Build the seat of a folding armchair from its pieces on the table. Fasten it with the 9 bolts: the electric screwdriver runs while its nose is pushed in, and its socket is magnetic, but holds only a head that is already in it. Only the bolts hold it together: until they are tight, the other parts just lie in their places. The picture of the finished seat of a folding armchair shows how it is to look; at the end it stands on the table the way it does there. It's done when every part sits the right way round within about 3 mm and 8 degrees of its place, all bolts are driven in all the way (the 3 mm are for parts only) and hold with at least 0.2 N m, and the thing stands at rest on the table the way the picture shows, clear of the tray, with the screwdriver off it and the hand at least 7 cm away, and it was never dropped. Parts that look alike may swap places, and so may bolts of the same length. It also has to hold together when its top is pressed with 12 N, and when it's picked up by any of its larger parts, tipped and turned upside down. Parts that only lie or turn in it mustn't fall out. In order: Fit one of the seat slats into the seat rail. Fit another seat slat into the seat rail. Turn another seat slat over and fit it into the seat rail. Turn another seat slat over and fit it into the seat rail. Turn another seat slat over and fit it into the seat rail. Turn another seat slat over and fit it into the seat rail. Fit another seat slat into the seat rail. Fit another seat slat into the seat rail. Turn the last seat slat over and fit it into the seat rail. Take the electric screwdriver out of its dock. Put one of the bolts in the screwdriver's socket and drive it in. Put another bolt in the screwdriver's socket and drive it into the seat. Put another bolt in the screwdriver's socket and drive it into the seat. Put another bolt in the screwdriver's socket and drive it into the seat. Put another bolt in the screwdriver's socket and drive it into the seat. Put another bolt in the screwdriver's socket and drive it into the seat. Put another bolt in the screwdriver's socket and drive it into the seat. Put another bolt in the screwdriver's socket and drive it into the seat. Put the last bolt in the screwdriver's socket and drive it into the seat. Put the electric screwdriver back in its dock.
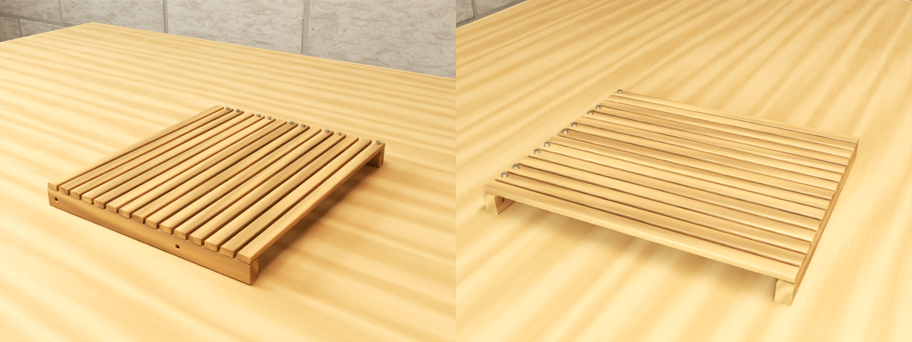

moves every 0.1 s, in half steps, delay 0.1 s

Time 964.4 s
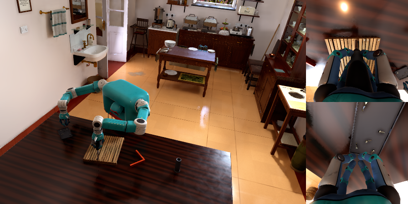C529 R327814682500600499400500500012t500487623i513500623m500512623r487500623e325772754 L421785583495600501424497436023t500520622i519500622m500484622r484500622e495740589

Lt501477486i466499476m508528481r523499485
Lt501477486i466499476m508528481r523499485
Lt501477486i466499476m508528481r523499485
Lt501477486i466499476m508528481r523499485
Lt501477486i466499476m508528481r523499485
Lt501477486i466499476m508528481r523499485
Lt501477486i466499476m508528481r523499485
Lt501477486i466499476m508528481r523499485
Lt501477486i466499476m508528481r523499485
Lt501477486i466499476m508528481r523499485
Lt501477486i466499476m508528481r523499486
Lt501477486i466499476m508528481r523499486
Lt501477486i466499476m508528481r523499485
Lt501477486i466499476m508528481r523499485
Lt501477486i466499476m508528481r523499486
Lt501477486i466499476m508528481r523499486
Lt501477486i466499476m508528481r523499486
Lt501477486i466499476m508528481r523499486
Lt501477486i466499476m508528481r523499486
Lt501477486i466499475m508528481
Lt501477486i466499475m508528481
Lt501477486i466499476m508528481r523499486
Lt501477486i466499476m508528481r523499486
Lt501477486i466499475m508528481
Lt501477486i466499475m508528481
Lt501477486i466499475m508528481
Lt501477486i466499476m508528481r523499486
Lt501477486i466499476m508528481r523499486
Lt501477486m508528481
Lt501477486m508528481
Lt501477486m508528481
Lt501477486m508528481
Lt501477486m508527481
Lt502477486m508527481
Lt502477487i466499476m508527482
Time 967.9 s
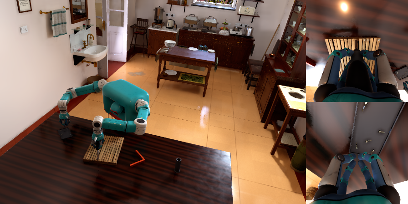C529 R327814682500600499400500500012t500487623i513500623m500512623r487500623e325772754 L421785583495600501424497436023t500520622i519500622m500484622r484500622e495740589

Lt502477487i466499476m508527482
Lt502477486m508527481
Lt502477486m508527481
Lt502477487i466499476m508527482
Lt502477487i466499476m508527482
Lt502477487i466499476m508527482
Lt502477486i466499476m508527482
Lt502477486i466499476m508527482
Lt502477487i466499476m508527482
Lt502477487i466499476m508527482
Lt502477486i466499476m508527482
Lt502477486i466499476m508527482
Lt502477486i466499476m508527482
Lt502477486i466499476m508527482
Lt502477486i466499476m508527482
Lt502477486i466499476m508527482
Lt502477486m508527482
Lt502477486m508527482
Lt502477486m508527482
Lt502477486m508527482
Lt502477486m508527482
Lt502477486m508527482
Lt502477486m508527482
Lt502477486m508527482
Lt502477486m508527482
Lt502477486m508527482
Lt502477486m508527482
Lt502477486m508527482
Lt502477486m508527482
Lt502477486m508527482
Lt502477486m508527482
Lt502477486m508527482
Lt502477486m508527482
Lt502477486m508527482
Lt502477486m508527482
Lt502477486m508527482
Lt502477486m508527482
Lt502477486m508527482
Lt502477486m508527482
Lt502477486m508527482
Lt502477486m508527482
Lt502477486m508527482
Lt502477486m509527482
Lt502477486m509527482
Lt502477486m509527482
Lt502477486m509527482
Lt502477486m509527482
Lt502477486m509527482
Lt502477486m509527482
Lt502477486m509527482
Lt502477486m509527482r522500486
Lt502477486m509527482
Lt502477486m509527482
Lt502477486m509527482
Lt502477486m509527482
Lt502477486m509527482
Lt502477486m509527482
Lt502477486m509527482
Lt502477486m509527482
Lt502477486m509527482
Lt502477486m509527482
Lt502477486m509527482
Lt502477486m509527482
Lt502477486m509527482
Lt502477486m509527482
Lt502477486m509527482
Lt502477486m509527482
Lt502477486m509527482
Lt502477486m509527482
Lt502477486m509527482
L501496501t502477486m509527482
L500494503t502477486m509527482
L496494501t502477486i466500475m509527482
L493494501t502477486m509527482
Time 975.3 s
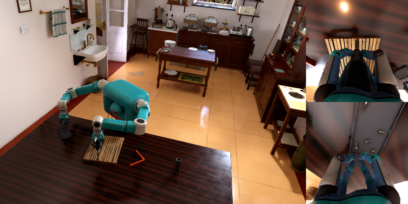C529 R327814682500600499400500500012t500487623i513500623m500512623r487500623e325772754 L421785583496600501424497436023t500520622i519500622m500484622r484500622e495740589

L496496501t502477486m509527482
L501498501t502477486m509527482
L503500500t502477486m509527482
Lt502477486m509527482
